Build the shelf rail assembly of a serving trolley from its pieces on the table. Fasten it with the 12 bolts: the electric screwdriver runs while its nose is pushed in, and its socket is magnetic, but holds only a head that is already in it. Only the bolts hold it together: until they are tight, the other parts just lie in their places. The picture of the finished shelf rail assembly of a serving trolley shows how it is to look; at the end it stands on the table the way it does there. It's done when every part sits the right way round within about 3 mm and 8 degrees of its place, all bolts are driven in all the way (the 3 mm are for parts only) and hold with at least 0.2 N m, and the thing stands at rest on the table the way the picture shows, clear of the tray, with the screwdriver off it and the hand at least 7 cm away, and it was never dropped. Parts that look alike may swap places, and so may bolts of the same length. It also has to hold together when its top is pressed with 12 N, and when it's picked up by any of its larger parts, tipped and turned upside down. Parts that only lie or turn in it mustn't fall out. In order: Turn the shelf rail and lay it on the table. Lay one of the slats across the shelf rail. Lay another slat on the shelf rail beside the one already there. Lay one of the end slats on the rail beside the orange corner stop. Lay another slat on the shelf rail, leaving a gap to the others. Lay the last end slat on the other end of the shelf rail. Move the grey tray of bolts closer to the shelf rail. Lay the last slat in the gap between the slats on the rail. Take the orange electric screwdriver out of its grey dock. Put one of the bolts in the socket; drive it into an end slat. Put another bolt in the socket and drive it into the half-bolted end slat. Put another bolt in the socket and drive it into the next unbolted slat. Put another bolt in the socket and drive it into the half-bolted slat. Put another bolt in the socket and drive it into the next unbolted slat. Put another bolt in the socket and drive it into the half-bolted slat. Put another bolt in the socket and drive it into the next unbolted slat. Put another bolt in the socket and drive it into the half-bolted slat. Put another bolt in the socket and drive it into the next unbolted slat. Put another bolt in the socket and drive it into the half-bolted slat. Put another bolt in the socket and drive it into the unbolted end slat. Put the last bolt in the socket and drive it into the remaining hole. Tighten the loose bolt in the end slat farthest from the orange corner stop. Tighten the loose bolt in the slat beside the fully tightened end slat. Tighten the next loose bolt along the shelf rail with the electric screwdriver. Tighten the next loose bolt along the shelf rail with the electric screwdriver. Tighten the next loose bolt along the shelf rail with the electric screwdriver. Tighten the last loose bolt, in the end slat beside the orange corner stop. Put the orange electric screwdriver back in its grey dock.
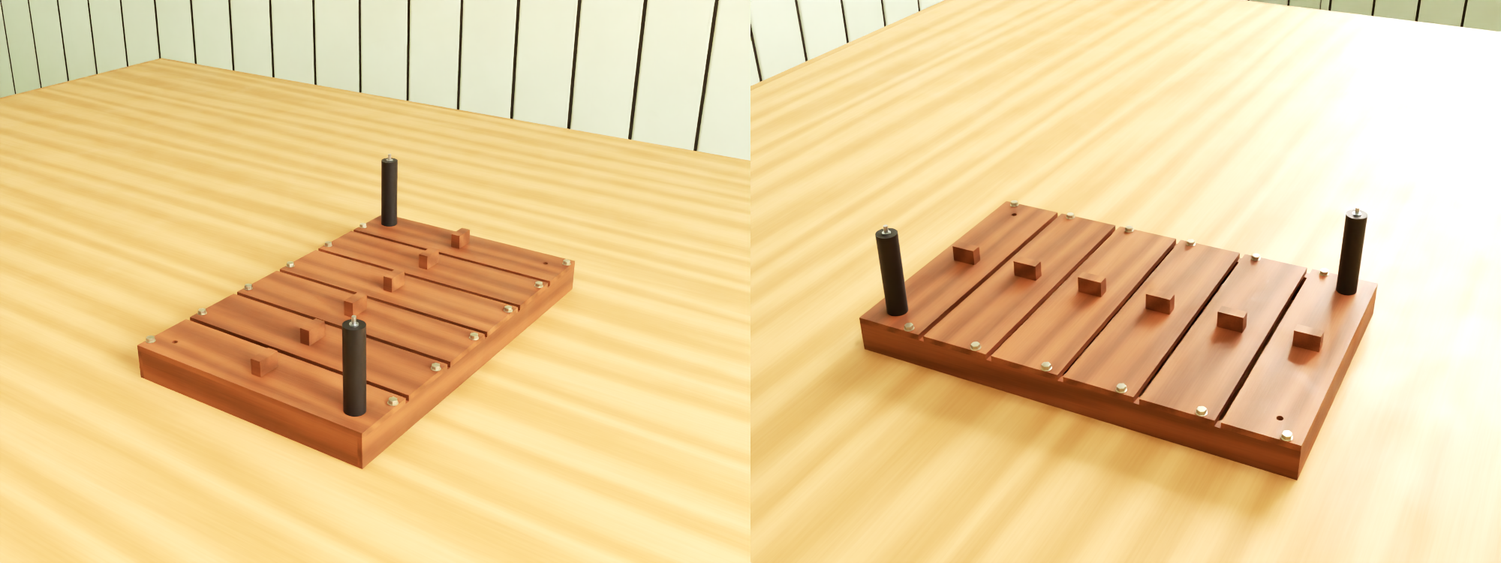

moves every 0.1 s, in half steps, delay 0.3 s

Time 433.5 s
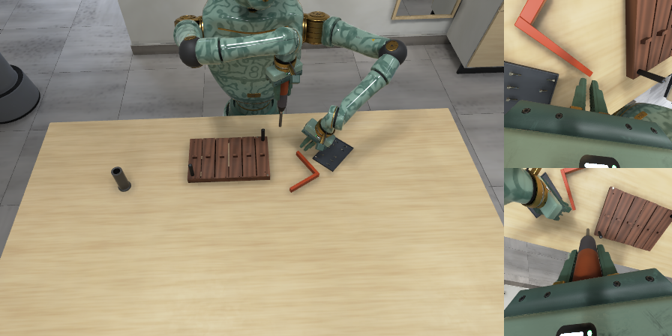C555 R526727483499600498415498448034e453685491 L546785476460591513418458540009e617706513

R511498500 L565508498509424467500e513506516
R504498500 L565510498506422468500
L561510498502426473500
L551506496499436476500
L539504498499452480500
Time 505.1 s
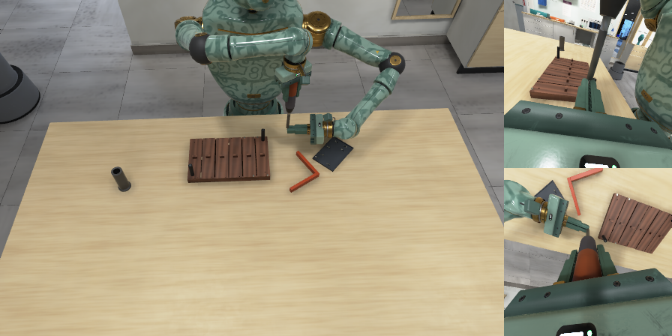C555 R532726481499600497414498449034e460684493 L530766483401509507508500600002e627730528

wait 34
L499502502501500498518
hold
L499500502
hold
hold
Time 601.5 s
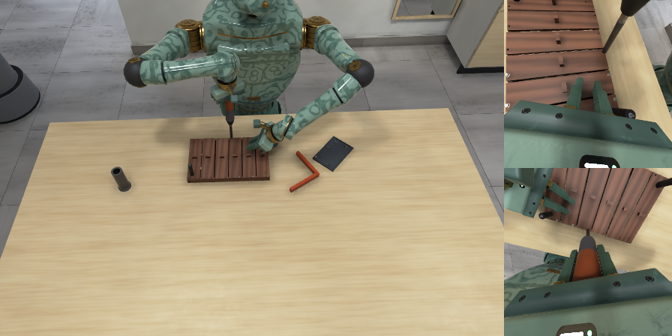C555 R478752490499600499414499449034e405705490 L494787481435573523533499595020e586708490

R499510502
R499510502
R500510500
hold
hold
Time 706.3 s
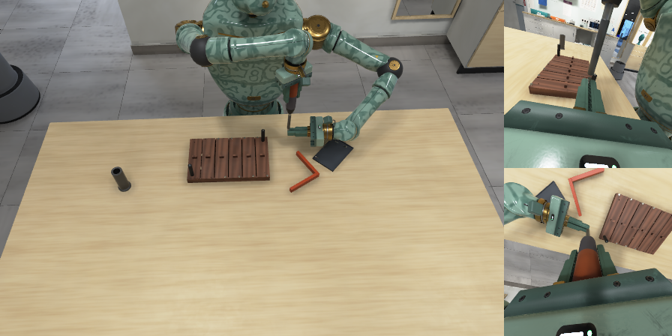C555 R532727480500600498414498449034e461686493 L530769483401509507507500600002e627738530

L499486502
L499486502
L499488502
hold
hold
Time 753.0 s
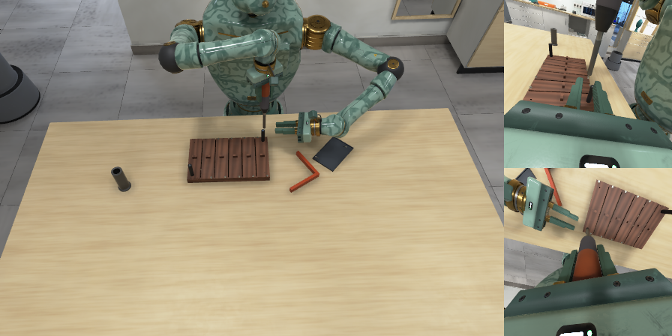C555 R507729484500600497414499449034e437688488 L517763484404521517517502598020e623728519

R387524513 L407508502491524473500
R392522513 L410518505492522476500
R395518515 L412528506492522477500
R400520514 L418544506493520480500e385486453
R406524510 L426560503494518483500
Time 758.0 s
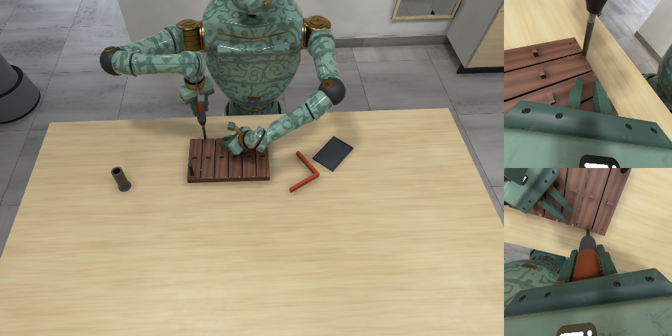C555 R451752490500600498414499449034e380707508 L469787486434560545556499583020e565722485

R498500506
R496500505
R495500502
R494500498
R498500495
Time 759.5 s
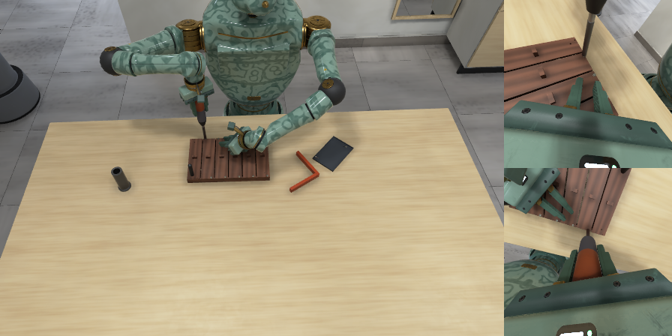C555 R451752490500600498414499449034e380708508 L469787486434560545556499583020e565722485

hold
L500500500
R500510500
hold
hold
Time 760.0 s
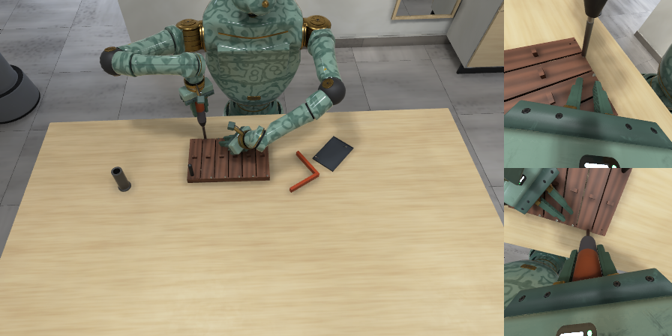C555 R451753490500600498414499449034e380708508 L469786486434560545556499583020e565722485

R500510500
hold
R500510500
hold
hold
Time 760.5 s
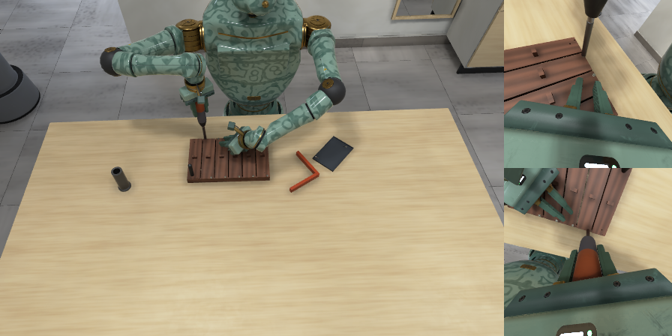C555 R451754490500600498414499449034e380708508 L469787486434560545556499583020e565722485

R499510502
hold
R499512502
hold
hold
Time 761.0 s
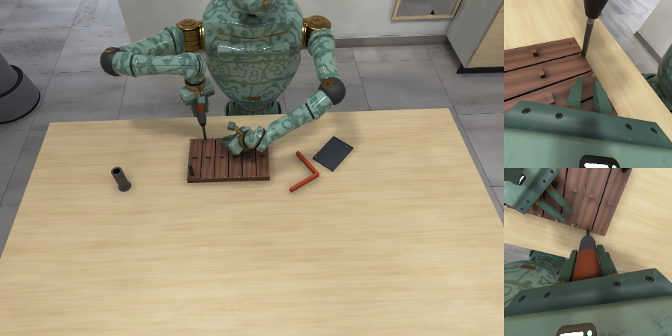C555 R451754490500600498414499449034e380708508 L469787486434560545556499583020e565722485

hold
hold
hold
hold
R497512501
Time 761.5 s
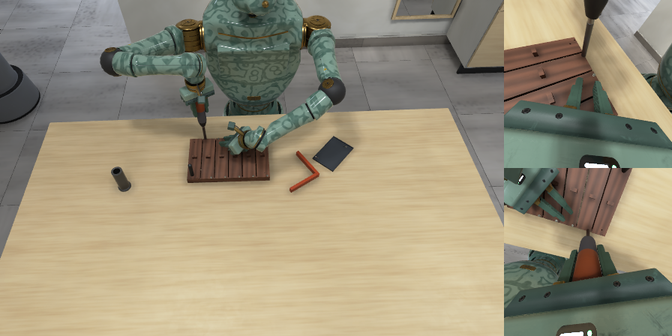C555 R451754490500600497414499449034e380708508 L469787486434560545556499583020e565722485

hold
hold
hold
hold
hold
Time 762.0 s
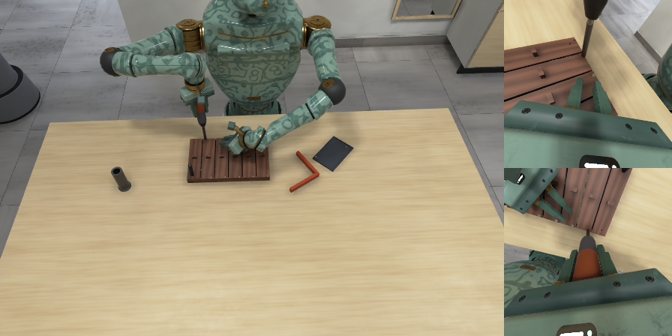C555 R451754490500600497414499449034e380708508 L469786486434560545556499583020e565722485

hold
hold
R500510500
hold
hold
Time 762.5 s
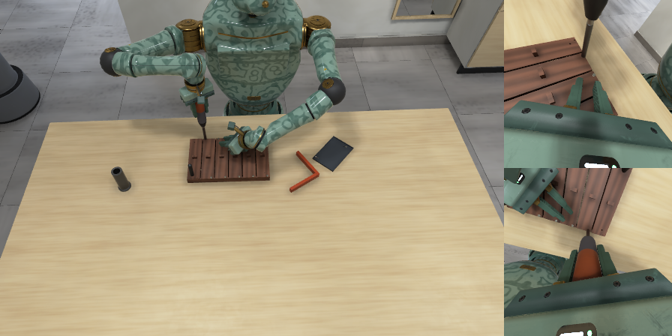C555 R451754490500600497414499449034e380708508 L469787486434560545556499583020e565722485

hold
hold
hold
hold
hold
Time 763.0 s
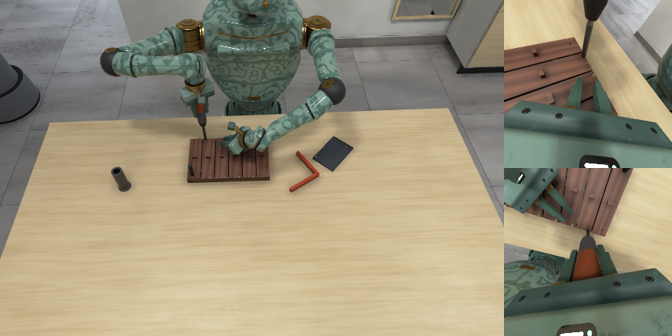C555 R451754490500600498415499448034e380708508 L469786486434560545556499583020e565722485

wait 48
R499508502 L499502502
R499506502 L499504502
R500502500 L500508500
R500500500 L500510500
R500498500 L500510500
R500494500 L498506499
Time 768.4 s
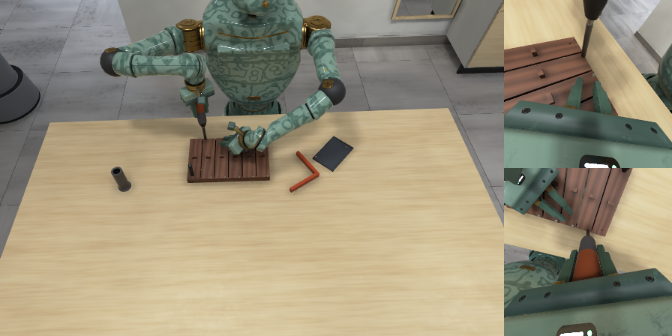C555 R451754490500600497414499449034e380708508 L469787486434560545556499583020e565723485

R500492500 L498504499
R500490500 L499506502
R501482503
R504474501
R506472500 L501504503
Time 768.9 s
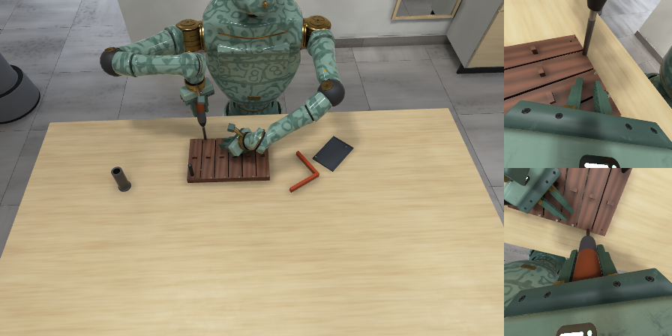C555 R451753490500600498414499449034e380708508 L469789486434560545556499583020e564724485

R513470499
R525470497 L502500501
R538474496 L504494500
R549478496 L509482499
R555480498 L517468494
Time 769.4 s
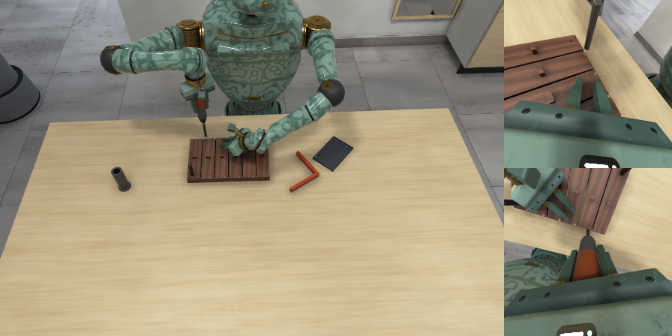C555 R453748490500600498414499449034e382705507 L469789486433559545556499583020e564724485

R558484499 L532458489500498496500e523456502
R560486496 L552454488504492489500
R559486493 L568454490508486480500
R557484492 L584458499511480472500
R558482495 L594460507511474468500
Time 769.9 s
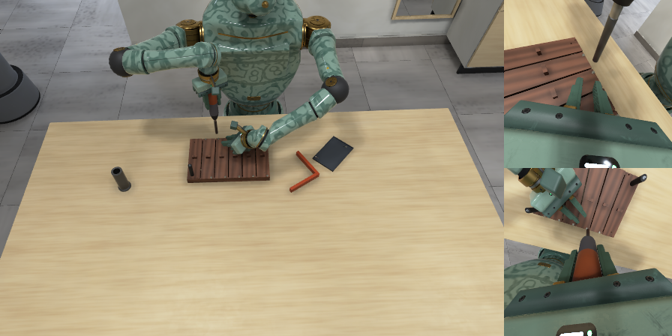C555 R465743489499600498414498449034e393701498 L473783484434561545555498583020e568719485

R560482496 L597462510511472466500e550406537
R561484494e557486480 L601468512512470464500
R559484491 L606480510512468464500e548430547
R561480494 L612488510510466463500e561454548
R562480501e560490489 L616498511508466464500e565474547
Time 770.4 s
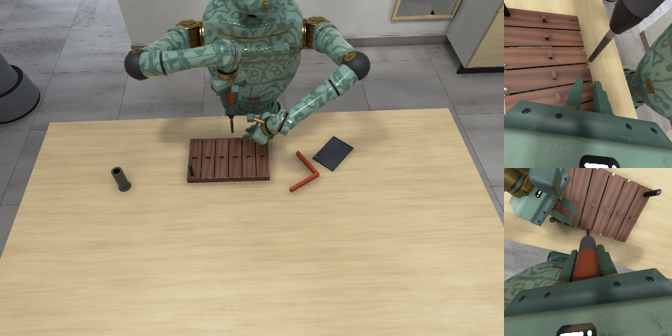C555 R481739486500600498414498449034e409697490 L494771484442572538535480592020e582697491

R561486498 L617508508508464464500e568492546
R561488492 L617510503508462464500e570500551
R564478491 L616500505505460465500e570500558
R563478499 L618498512503458465500e570506562
R562478496 L619500508501456466500e569514564
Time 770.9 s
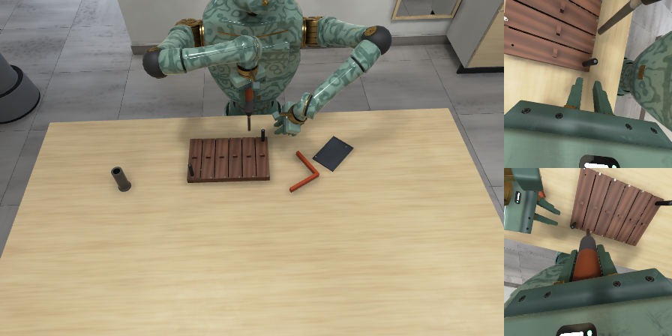C555 R497735485499600498414498449034e425693487 L523769486456585528496467594020e599687504

R563484493 L612510505500456468500e565528560
R564484491 L605518505497458469500e558540555
R563486493 L602534508496460473500e554556554
R561482494 L600548509495462474500e552566553
R555482496 L595558510494464476500e545572550
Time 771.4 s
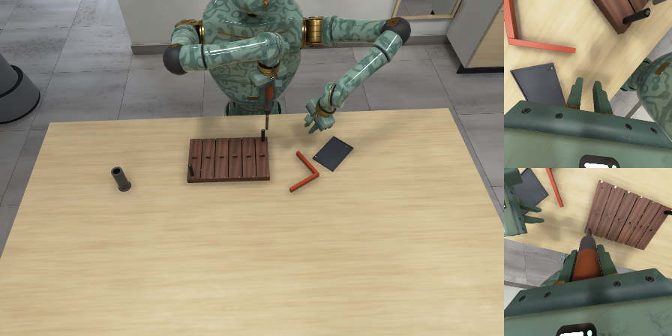C555 R514730483500600498414499449034e442689488 L552770487474595516451472583020e618690520

R545482496 L590558506494464478500e535568548
R529488497e533492513 L582556504493468480500
R519492497 L570546502493472484500e521548540
Re509490506 L551528503494480487500
R501502503 L533524502497486490500e509534516
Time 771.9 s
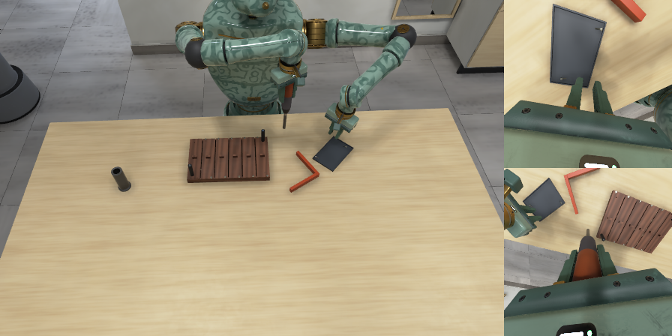C555 R529727481499600498414498449034e458687491 L577783488490599506422489561020e630707535

Re497492501 L514508497
Le504518506
hold
L500502504500500500500
hold
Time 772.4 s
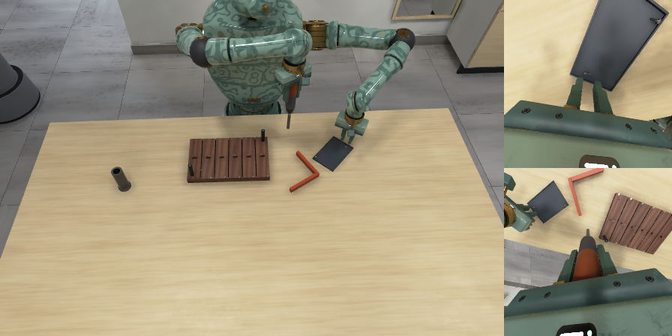C555 R532727480500600498414499449034e460687493 L588791488499600501412498548020e633714540

hold
hold
hold
L500500500
hold
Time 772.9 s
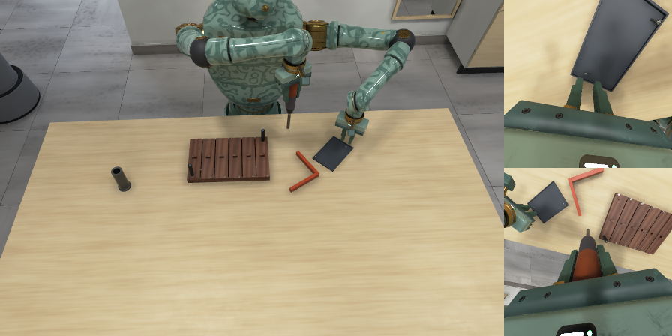C555 R532726480500600498414499449034e461687493 L588791488499600500412499548020e634715541

hold
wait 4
L499502497
L496506494
L494510489e496504483
L494514487
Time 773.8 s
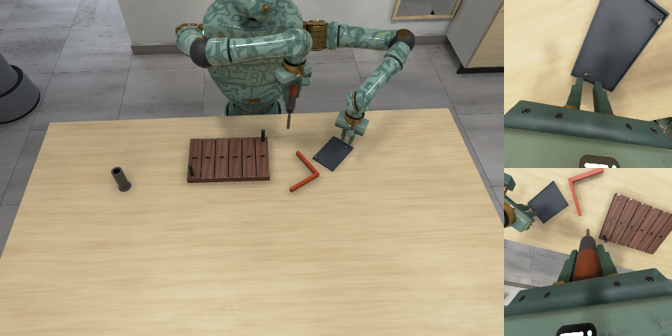C555 R532726480500600498414499449034e461687493 L588791488499600501412499548020e634715541

L496516488
L495514490e496508488
L497510497
L499508502
L499504502e501512503
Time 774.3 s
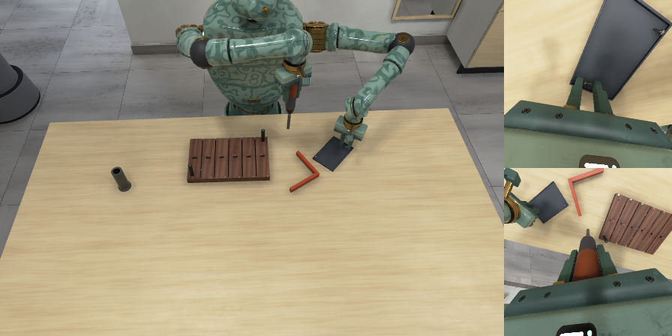C555 R532726480500600498414499449034e461687492 L587794484499600501412499548020e633715537

hold
hold
hold
L500500500500500500497
L500500500500500500496
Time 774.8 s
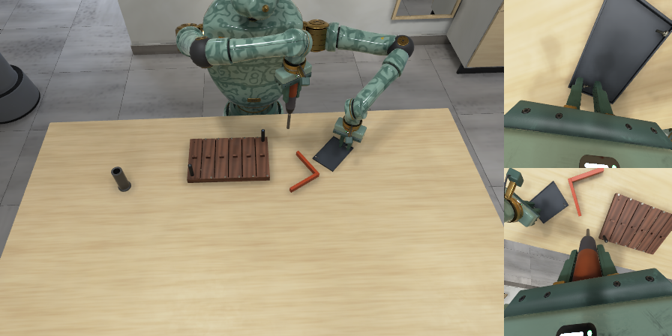C555 R532726480500600498414499449034e461687493 L587796484499600501412499548020e633718536

L499498502500500500497
hold
L497498501500500500497
hold
hold
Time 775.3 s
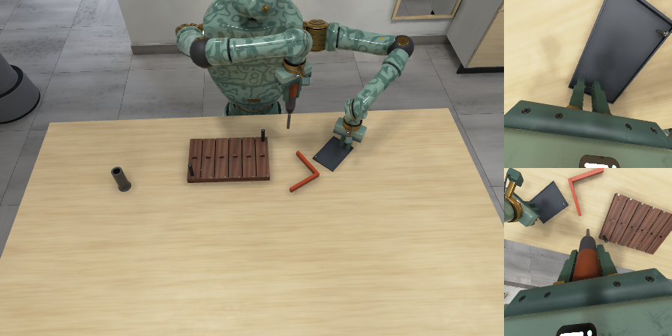C555 R532726480500600498414499449034e461687493 L587796484499600501412499548014e632718536

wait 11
L502496501
L500492500
L497490497
L493494495
L494498493
L497502497
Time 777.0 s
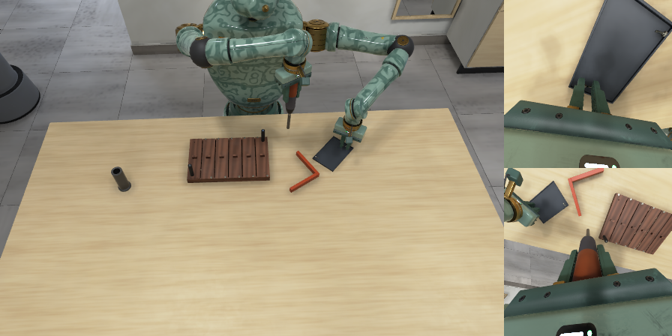C555 R532726480500600498414499449034e461687493 L587796484499600501412499548014e633718536

L498504499
L498506499
L499504502
L499502502
hold
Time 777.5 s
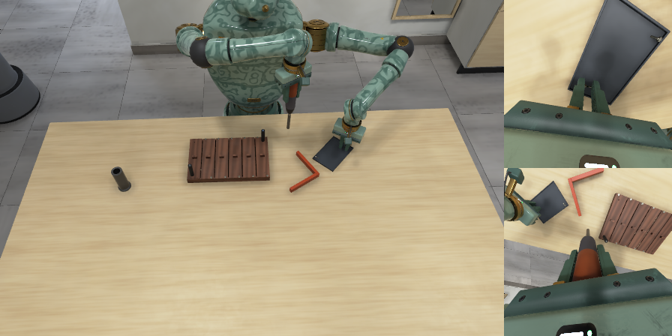C555 R532726480500600498414499449034e461687493 L586795483499600501412499548014e632717534

hold
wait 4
L499500502500500500509
hold
hold
hold
